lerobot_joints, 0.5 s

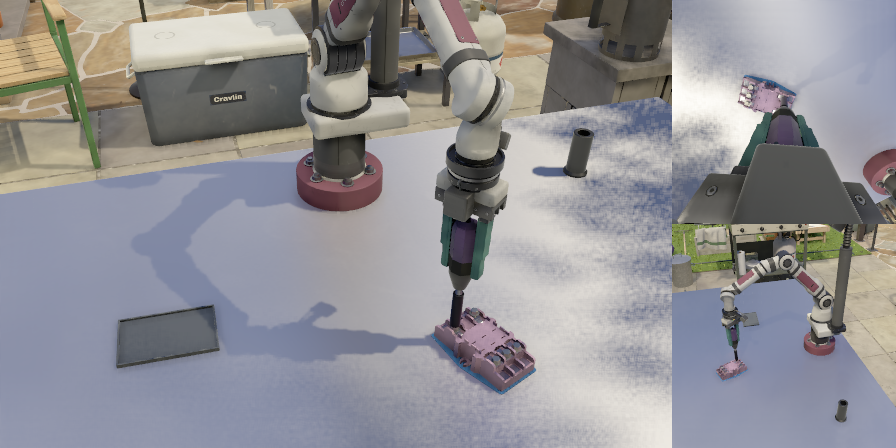R joints -6 36 85 -19 70 40, 453 47 155, 0 1 -100, -81 -59 0, 34. Camera 1089 -298 744, -78 21 -59, 27 96 -1
{"j1.pos": -5.5, "j2.pos": 36.0, "j3.pos": 84.6, "j4.pos": -18.6, "j5.pos": 70.2, "j6.pos": 39.7, "grip.pos": 43}

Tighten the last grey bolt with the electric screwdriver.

{"j1.pos": -7.6, "j2.pos": 32.4, "j3.pos": 87.1, "j4.pos": -18.0, "j5.pos": 70.1, "j6.pos": 41.5, "grip.pos": 30}
